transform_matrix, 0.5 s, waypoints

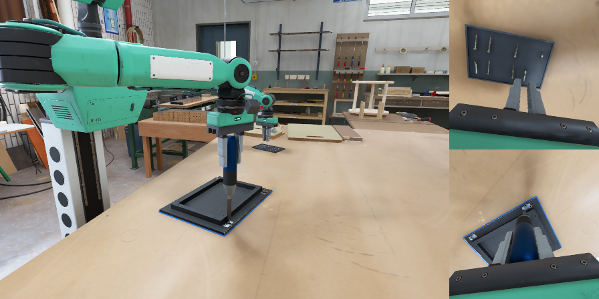R 644 -112 182, 0 0 -100, -42 -91 0, 34. L 484 691 44, 0 1 -100, -96 27 0, 12. Base. Camera 913 -687 391, -43 86 -28, 90 44 0
right matrix: 0.907 -0.421 -0.003 0.644 -0.421 -0.907 -0.001 -0.112 -0.002 0.002 -1.000 0.182; gripper: 0.034
left matrix: -0.268 -0.963 0.002 0.484 -0.963 0.268 0.005 0.691 -0.006 -0.001 -1.000 0.044; gripper: 0.012
base: 0.000 0.000 0.000

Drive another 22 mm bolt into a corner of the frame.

right matrix: 0.907 -0.421 0.001 0.645 -0.421 -0.907 -0.002 -0.112 0.002 0.002 -1.000 0.180; gripper: 0.000
left matrix: -0.269 -0.963 0.002 0.485 -0.963 0.269 0.005 0.690 -0.006 0.000 -1.000 0.044
